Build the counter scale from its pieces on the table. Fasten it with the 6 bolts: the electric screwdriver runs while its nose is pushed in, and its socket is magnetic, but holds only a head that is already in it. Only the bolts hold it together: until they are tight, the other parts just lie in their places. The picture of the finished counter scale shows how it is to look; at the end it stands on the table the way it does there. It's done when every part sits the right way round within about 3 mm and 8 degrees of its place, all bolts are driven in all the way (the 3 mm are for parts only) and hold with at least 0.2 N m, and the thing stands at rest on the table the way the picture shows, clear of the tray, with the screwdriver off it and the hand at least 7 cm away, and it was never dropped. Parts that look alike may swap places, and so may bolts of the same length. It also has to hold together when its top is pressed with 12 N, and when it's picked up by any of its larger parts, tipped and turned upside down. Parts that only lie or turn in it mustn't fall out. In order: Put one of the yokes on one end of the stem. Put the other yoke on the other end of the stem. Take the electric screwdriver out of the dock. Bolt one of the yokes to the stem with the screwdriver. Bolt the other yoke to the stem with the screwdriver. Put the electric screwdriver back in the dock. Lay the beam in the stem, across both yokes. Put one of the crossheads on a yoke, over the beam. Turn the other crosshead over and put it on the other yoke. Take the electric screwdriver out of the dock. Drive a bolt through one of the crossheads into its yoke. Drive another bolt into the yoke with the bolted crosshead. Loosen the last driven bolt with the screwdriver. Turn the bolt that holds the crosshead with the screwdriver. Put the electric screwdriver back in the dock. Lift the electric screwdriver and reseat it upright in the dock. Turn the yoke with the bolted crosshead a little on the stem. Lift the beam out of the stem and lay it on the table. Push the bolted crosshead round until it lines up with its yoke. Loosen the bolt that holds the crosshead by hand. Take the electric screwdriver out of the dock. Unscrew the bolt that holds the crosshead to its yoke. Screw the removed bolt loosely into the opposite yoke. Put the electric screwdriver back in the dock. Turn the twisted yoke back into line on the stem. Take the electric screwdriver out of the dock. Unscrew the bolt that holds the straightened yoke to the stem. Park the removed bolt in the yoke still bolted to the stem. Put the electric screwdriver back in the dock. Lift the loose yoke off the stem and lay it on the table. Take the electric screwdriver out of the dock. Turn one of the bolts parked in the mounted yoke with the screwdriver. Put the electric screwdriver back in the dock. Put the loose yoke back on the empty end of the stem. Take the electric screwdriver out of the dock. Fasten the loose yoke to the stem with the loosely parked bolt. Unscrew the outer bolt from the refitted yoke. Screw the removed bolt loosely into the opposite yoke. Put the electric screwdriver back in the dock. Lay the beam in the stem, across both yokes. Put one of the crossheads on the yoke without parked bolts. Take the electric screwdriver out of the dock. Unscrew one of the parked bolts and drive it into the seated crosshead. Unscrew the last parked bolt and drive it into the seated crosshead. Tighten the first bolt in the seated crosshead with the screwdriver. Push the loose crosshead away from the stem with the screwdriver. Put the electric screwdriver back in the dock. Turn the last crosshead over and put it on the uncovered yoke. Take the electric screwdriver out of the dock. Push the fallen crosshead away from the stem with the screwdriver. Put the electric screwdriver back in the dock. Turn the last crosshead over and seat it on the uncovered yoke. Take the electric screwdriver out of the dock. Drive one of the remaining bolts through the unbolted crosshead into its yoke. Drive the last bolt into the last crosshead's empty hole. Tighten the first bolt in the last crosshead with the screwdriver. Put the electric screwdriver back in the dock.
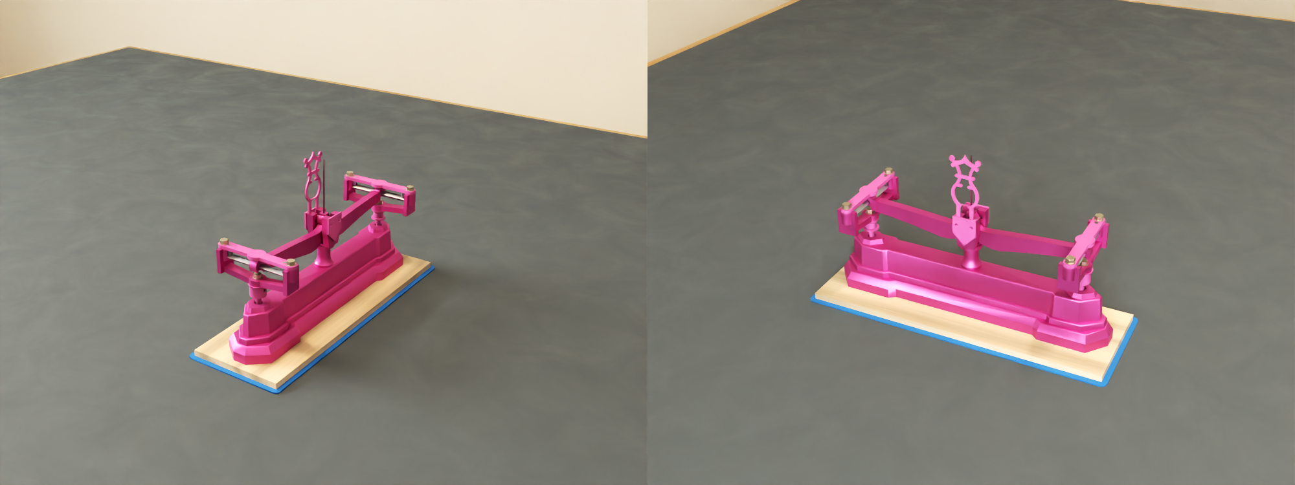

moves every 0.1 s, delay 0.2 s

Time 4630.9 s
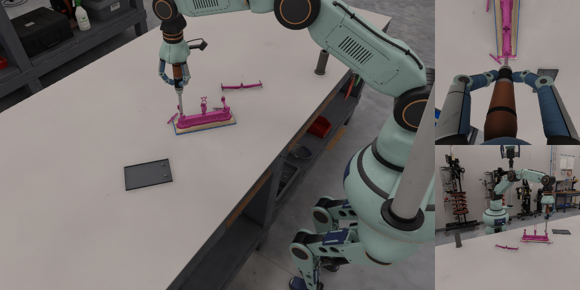C546 R465662471499600501476500403022t500475645i515507644m485507644e545584439

Rt501530484
R499505500t501530483
Rt501530484
Rt501529484
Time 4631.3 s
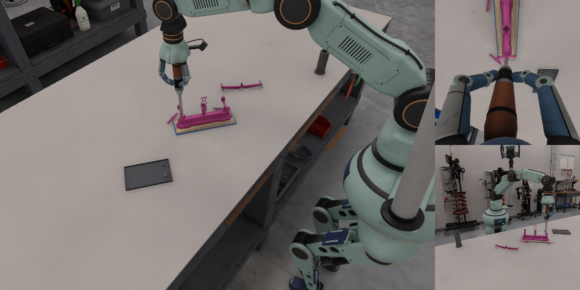C546 R465662471499600501476500403022t500475645i515507644m485507644e545584439

R499505500t501529484
Rt501530484
R500505500t501530484
R500506500t501530484
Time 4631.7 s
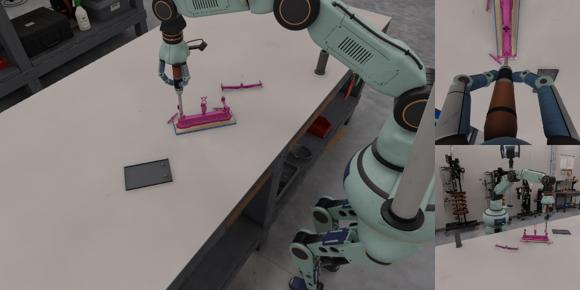C546 R464662471499600501476500403022t500475645i515507644m485507644e545585439

Rt501529484
Rt501529484
Rt501530484
Rt501530484
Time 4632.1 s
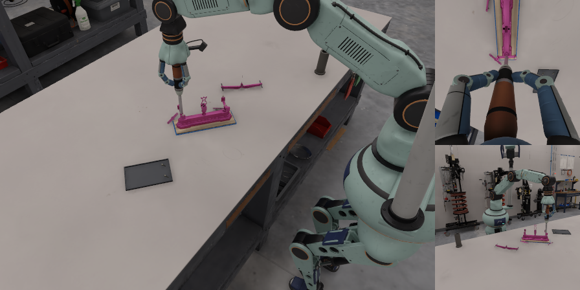C546 R464663471499600501476500403022t500475645i515507644m485507644e545585439

Rt501529484
Rt501529484
Rt501530484
R500505501t501530484
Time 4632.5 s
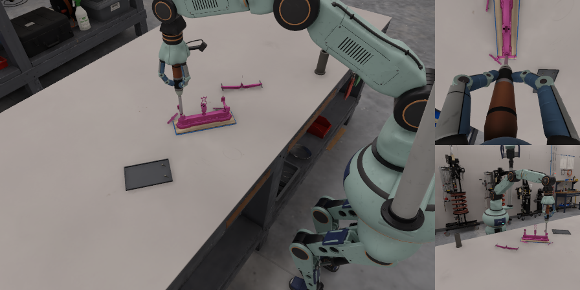C546 R464663471499600501476500403022t500475645i515507644m485507644e545585439

Rt501529484
R500501500t501530483
R500498500t501530483
R500498500t501530484
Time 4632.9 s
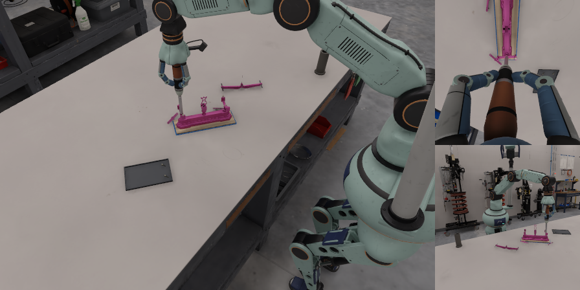C546 R464663471499600501476500403022t500475645i515507644m485507644e545585439

Rt501530483
Rt501530483
Rt501530483
Rt501530483
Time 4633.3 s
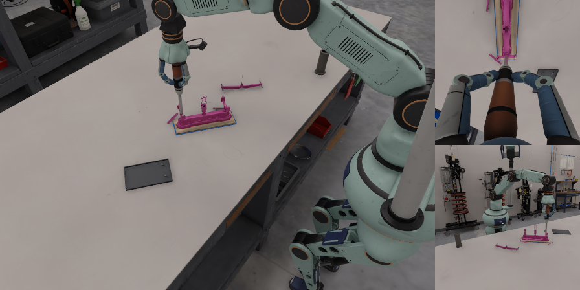C546 R464662471499600501476500403022t500475645i515507644m485507644e545584439

Rt501530483
Rt501530483
Rt501530483
Rt501530484
Rt501530484
Rt501530483
Rt501530483
Rt501530483
Rt501530483
Rt501530484
Rt501530484
Rt501530483
Rt501530483
Rt501530483
Rt501530483
Rt501530484
Rt501530484
Rt501530483
Rt501530483
Rt501530483
Rt501530483
Rt501530484
Rt501530484
Rt501530483
Rt501530483
Rt501530483
Rt501530483
Rt501530484
Rt501530484
Rt501530483
Rt501530483
Rt501530483
Rt501530483
Rt501530484
Rt501530484
Rt501530483
Rt501530483
Rt501530483
Rt501530484
Rt501530484
Rt501530483
Rt501530483
Rt501530483
Rt501530484
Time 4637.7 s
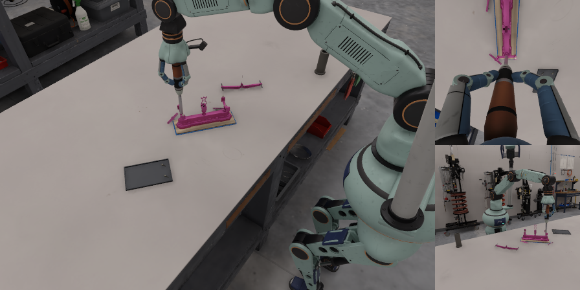C546 R464662471499600501476500403022t500475645i515507644m485507644e545584439

Rt501530484
Rt501530483
Rt501530483
Rt501530483
Rt501530484
Rt501530484
Rt501530483
Rt501530483
Rt501530483
Rt501530484
Rt501530484
Rt501530483
Rt501530483
Rt501530483
Rt501530484
Rt501530484
Rt501530483
Rt501530483
Rt501530483i473477475
Rt501530484
Rt501530483
Rt501530483
Rt501530483
Rt501530483
Rt501530483
Rt501530483
Rt501530483
Rt501530483
Rt501530483
Rt501530483
Rt501530483
Rt501530483
Rt501530483
Rt501530483
Rt501530483
Rt501530483
Rt501530483
Rt501530483
Rt501530483
Rt501530483
Rt501530483
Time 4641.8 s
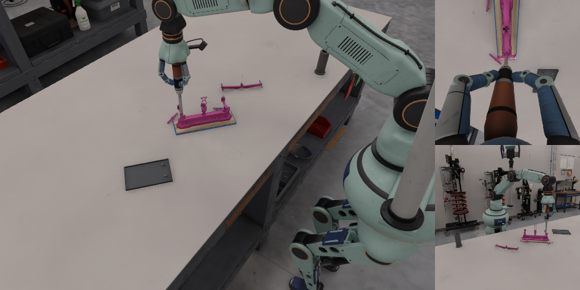C546 R464662471499600501476500403022t500475645i515507644m485507644e545584439

Rt501530483
Rt501530483
Rt501530483
Rt501530483
Rt501530483
R500499500t501530483
R500498500t501530483
R500496500t501530483
R501492500t501530483
R501489500t501530483
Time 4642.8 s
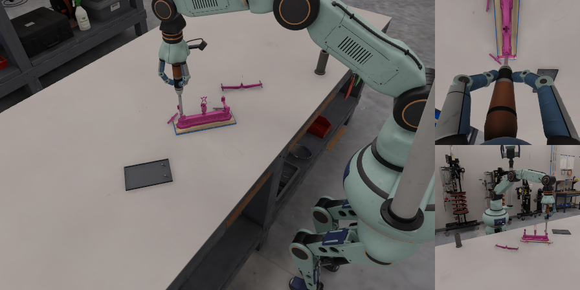C546 R464662471499600500476500403022t500475645i515507644m485507644e545584439

R500488499t501530484
R499490499t501530484
R499492500500500499500t501530483
R499495500t501530483
